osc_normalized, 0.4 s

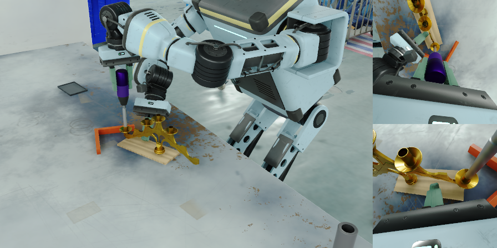R 503 12 785, 53 47 -70, 66 -75 -1, 0. L 548 -37 955, 0 1 -100, 99 -17 0, 36. Base. Camera 1000 1012 1442, -48 -73 -48, -84 54 1

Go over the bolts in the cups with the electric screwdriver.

[0.000, 0.000, 0.000, 0.000, 0.000, 0.000, 1.00, 0.000, 0.000, 0.000, 0.000, 0.000, 0.000, 0.99, 0.000, 0.000, 0.000]
